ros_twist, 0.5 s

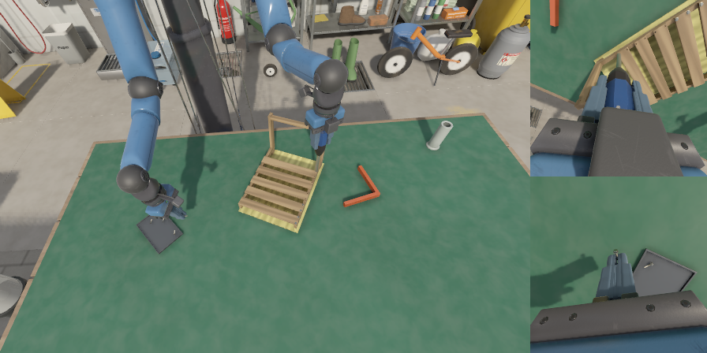R 493 -363 58, 9 20 -97, 73 -68 -7, 2. L 605 107 213, 0 1 -100, -13 -99 -1, 34. Base. Camera 994 -290 802, -52 26 -81, 53 85 -6

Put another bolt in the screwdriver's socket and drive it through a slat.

right_twist: {linear: {x: 0.088, y: 0.221, z: 0.022}, angular: {x: 0.49, y: -0.34, z: 0.25}}
right_gripper: {position: 0.004}
left_twist: {linear: {x: -0.001, y: -0.001, z: -0.001}, angular: {x: 0.00, y: 0.00, z: 0.00}}
left_gripper: {position: 0.024}
cmd_vel: {linear: {x: 0.000, y: 0.000}, angular: {z: 0.000}}
